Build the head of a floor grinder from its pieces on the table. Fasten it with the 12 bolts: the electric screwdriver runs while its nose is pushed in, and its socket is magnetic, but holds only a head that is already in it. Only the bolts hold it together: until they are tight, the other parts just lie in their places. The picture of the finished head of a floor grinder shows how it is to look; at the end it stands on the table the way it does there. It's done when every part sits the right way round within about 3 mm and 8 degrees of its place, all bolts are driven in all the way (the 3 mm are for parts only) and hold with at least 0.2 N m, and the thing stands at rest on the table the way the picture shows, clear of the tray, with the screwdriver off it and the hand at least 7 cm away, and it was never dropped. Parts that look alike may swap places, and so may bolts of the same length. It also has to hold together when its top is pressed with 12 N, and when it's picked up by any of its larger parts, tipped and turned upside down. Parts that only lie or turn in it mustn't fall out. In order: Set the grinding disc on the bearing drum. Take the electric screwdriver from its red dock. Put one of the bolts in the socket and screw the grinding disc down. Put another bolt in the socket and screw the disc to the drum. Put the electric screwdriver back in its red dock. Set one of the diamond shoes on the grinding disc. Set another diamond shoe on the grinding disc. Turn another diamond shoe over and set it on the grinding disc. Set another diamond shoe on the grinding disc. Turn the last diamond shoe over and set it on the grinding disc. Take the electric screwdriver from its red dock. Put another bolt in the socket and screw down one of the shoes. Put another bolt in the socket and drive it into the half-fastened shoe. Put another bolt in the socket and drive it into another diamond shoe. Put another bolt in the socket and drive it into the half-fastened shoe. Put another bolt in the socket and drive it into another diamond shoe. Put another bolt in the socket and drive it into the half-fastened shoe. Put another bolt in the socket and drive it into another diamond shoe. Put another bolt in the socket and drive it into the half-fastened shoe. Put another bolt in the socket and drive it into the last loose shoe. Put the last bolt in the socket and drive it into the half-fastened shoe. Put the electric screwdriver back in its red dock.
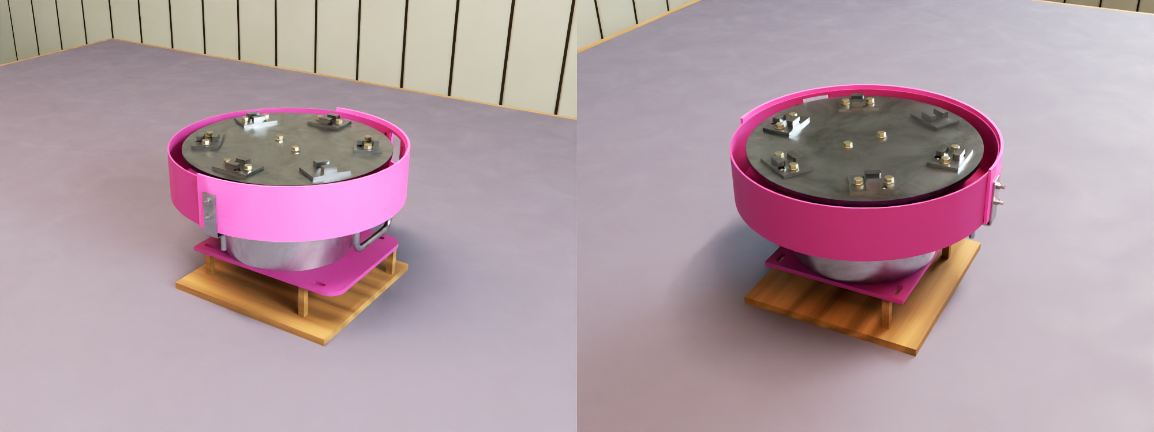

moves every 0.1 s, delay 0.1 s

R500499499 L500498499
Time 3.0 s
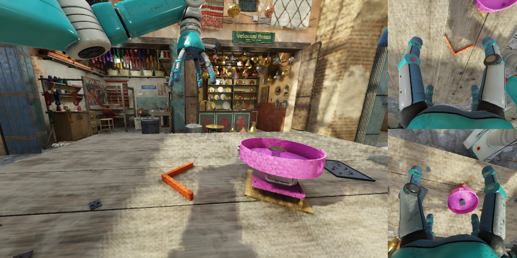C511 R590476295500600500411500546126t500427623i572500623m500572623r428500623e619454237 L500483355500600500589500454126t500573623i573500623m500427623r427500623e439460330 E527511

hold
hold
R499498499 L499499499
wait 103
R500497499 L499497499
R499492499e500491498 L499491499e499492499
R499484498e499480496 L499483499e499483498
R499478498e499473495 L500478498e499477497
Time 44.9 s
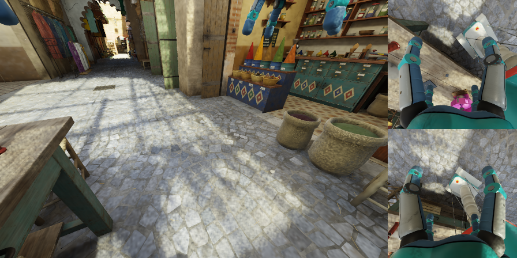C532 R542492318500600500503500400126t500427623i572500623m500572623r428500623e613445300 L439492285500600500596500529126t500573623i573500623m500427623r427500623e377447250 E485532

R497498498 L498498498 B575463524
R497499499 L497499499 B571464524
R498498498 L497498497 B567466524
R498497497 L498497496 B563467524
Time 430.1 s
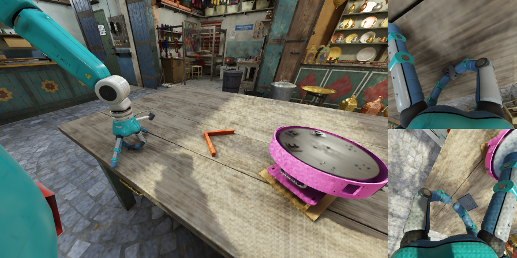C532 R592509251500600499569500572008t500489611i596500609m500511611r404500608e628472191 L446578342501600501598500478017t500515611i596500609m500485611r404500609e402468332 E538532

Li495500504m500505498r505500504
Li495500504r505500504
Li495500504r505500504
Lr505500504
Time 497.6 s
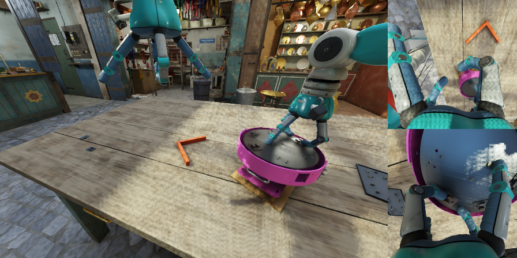C529 R573549325498600499483501599030t500477611i585500617m500521610r419500619e595489257 L487510317499600500468500595029t500521611i596500609m500479611r404500609e427415308 E526528

Ri496500503
Ri497500502
Ri498500501
hold
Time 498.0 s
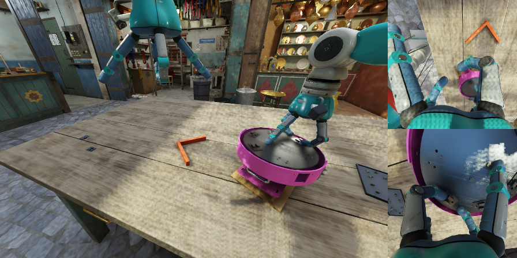C529 R573549325498600499483501599029t500478611i584500618m500521610r419500619e595489257 L487510317499600500468500595029t500521611i596500609m500479611r404500609e427415308 E526528

hold
Ri497500501
Ri496500502
R499500499i495500502
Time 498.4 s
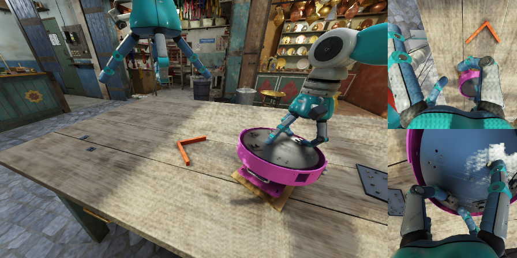C529 R573549325498600499483501599029t500478611i584500617m500521610r419500619e595489257 L487510317499600500468500595029t500521611i596500609m500479611r404500609e427415308 E526528

hold
Ri495500503
Ri495500503
hold
hold
R500500499
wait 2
Ri494500503
Rt500499500
Ri494500504
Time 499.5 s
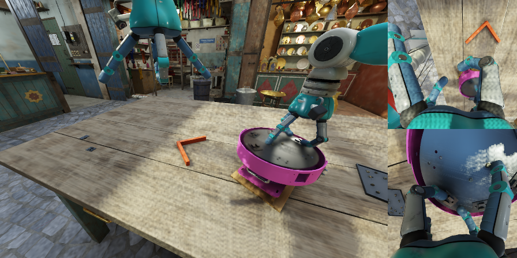C529 R573549325498600499483501599029t500478611i583500618m500521610r419500619e595489257 L487510317499600500468500595029t500521611i596500609m500479611r404500609e427415308 E526528

hold
hold
hold
Rt500501500i495500503
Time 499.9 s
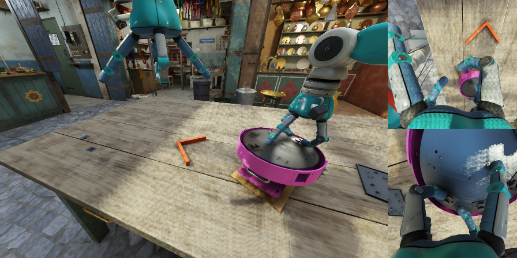C529 R573549325498600499483501599030t500477611i583500618m500521610r419500619e595489257 L487510317499600500468500595029t500521611i596500609m500479611r404500609e427415308 E526528

hold
hold
Ri494500503
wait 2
Ri495500502
hold
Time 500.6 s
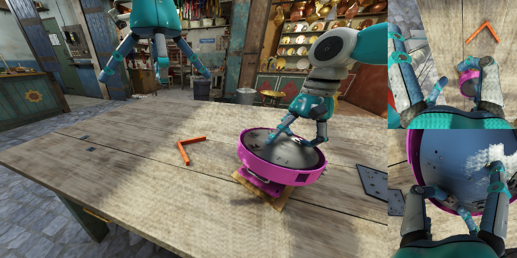C529 R573549325498600499483501599029t500478611i583500618m500521610r419500619e595489257 L487510317499600500468500595029t500521611i596500609m500479611r404500609e427415308 E526528

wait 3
Ri494500503
hold
Ri494500504
R499500498500502498500i493500504
R498501498
R499502499500501499500i494500503
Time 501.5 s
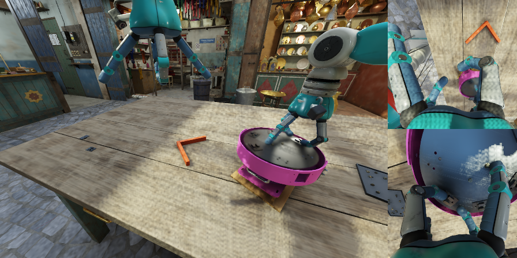C529 R572549325498600498485501599029t500478611i582500618m500521610r419500619e595489257 L487510317499600500468500595029t500521611i596500609m500479611r404500609e427415308 E526528

R499503500t500499500
R499504500
Ri495500503
R499504499
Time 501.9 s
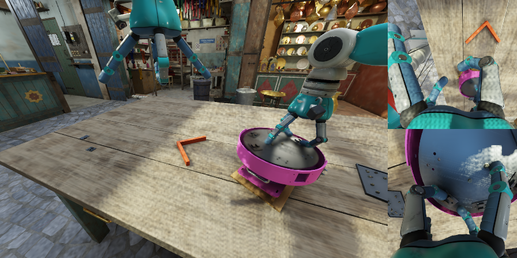C529 R572550325497600498485501599029t500478611i582500618m500521610r419500619e595489257 L487510317499600500468500595029t500521611i596500609m500479611r404500609e427416308 E526528

hold
Ri495500503
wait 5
Rt500500501
R499503500
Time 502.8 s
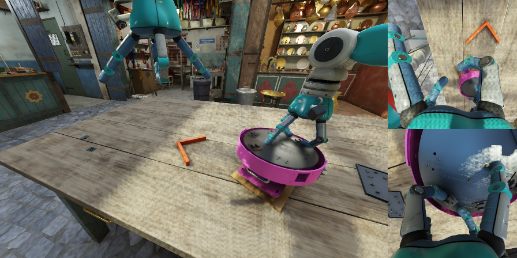C529 R572550325496600498485501599029t500478611i583500618m500521610r419500619e595490257 L487510317499600500468500595029t500521611i596500609m500479611r404500609e427416308 E526528

R499504501
R499504501
R498504500
R497503499
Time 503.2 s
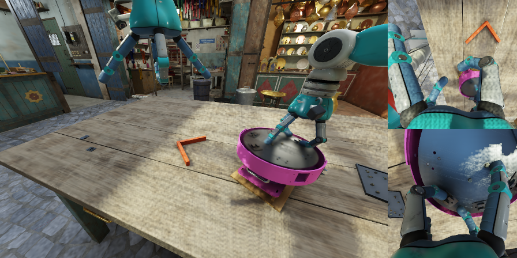C529 R572550325496600498484501599029t500478611i583500618m500521610r419500619e595490257 L487510317499600500468500595029t500521611i596500609m500479611r404500609e427416308 E526528

hold
hold
R498503498
R499503498
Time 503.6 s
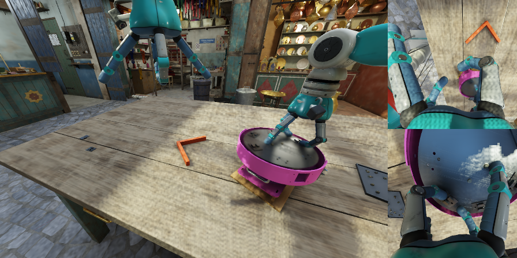C529 R572550325496600498484501599029t500478611i582500618m500521610r419500619e595490257 L487510317499600500468500595029t500521611i596500609m500479611r404500609e427416308 E526528

R500503498t500500499
R500503499
R500503500i496500503
hold
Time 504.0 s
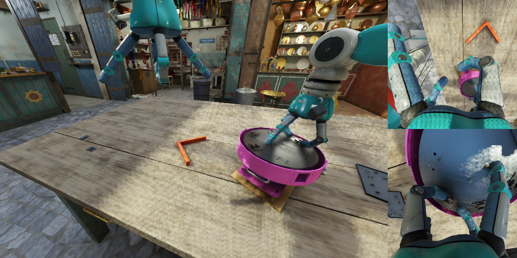C529 R572550325496600498485501599029t500479611i583500618m500521610r419500619e596490257 L487510317499600500468500595029t500521611i596500609m500479611r404500609e427415308 E526528

R499502501i495500503
Ri494500503
R498502500i493500503
R498502499t500499501i495500503
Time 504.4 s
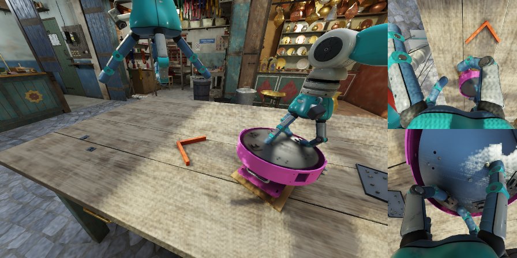C529 R572550325497600498484501599029t500478610i583500618m500521610r419500619e595489257 L487510317499600500468500595029t500521611i596500609m500479611r404500609e427416308 E526528

Ri495500502
Ri496500502
hold
hold
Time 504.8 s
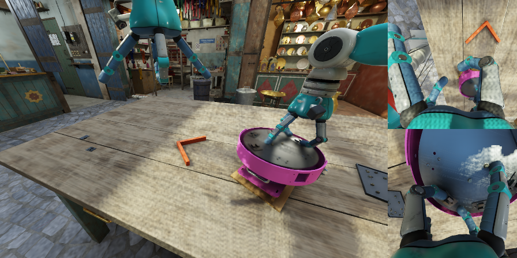C529 R572549325497600498484501599030t500478611i583500618m500521610r419500619e595489257 L487510317499600500468500595029t500521611i596500609m500479611r404500609e427415308 E526528

hold
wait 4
Rt500501500
hold
hold
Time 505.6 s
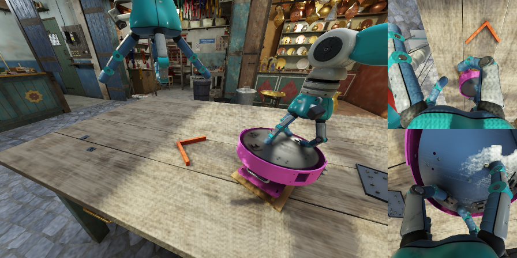C529 R572550325497600498484501599029t500478611i583500618m500521610r419500619e595489257 L487510317499600500468500595029t500521611i596500609m500479611r404500609e427415308 E526528

hold
hold
hold
hold
Rt500499500
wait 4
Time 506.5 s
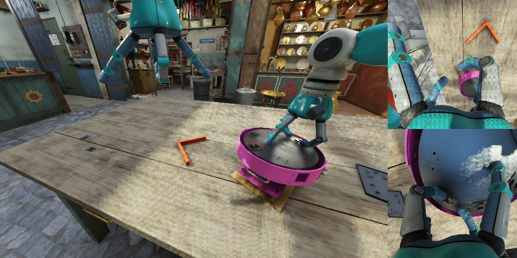C529 R572550325497600498484501599030t500478611i583500618m500521610r419500619e595489257 L487510317499600500468500595029t500521611i596500609m500479611r404500609e427415308 E526528

hold
hold
Ri496500503
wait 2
Ri497500502
hold
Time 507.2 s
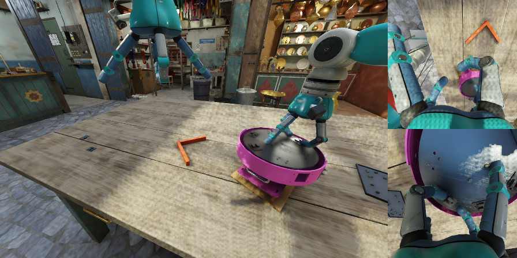C529 R572549325497600498484501599030t500478611i583500618m500521610r419500619e595489257 L487510317499600500468500595029t500521611i596500609m500479611r404500609e427416308 E526528

Rt500501500
hold
hold
Ri498500501
hold
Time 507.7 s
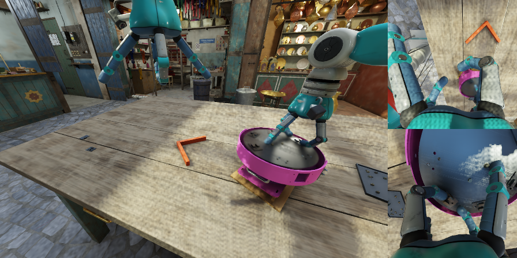C529 R572549325497600498485501599029t500479611i583500618m500521610r419500619e595489257 L487510317499600500468500595029t500521611i596500609m500479611r404500609e427416308 E526528

hold
Ri497500501
hold
Ri496500502
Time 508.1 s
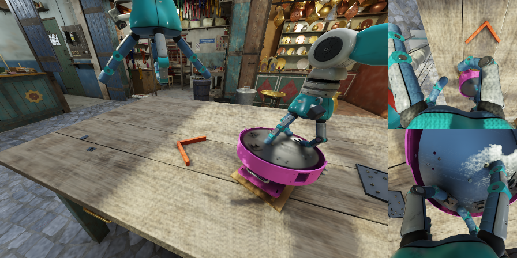C529 R572550325497600498485501599029t500479611i583500618m500521610r419500619e595489257 L487510317499600500468500595029t500521611i596500609m500479611r404500609e427415308 E526528

Rt500499499i496500502
hold
Rt500499500
Ri495500503
